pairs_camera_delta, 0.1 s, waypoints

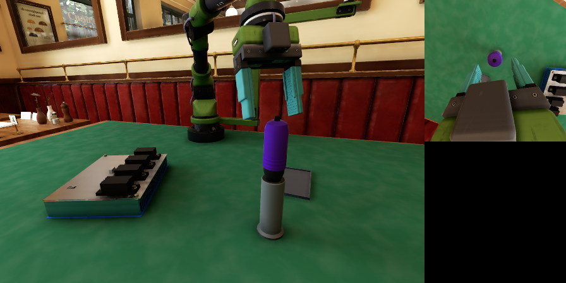R 95 -51 332, 11 99 -1, -97 11 -21, 70. Camera 283, -4 -95 -31

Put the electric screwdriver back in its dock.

done
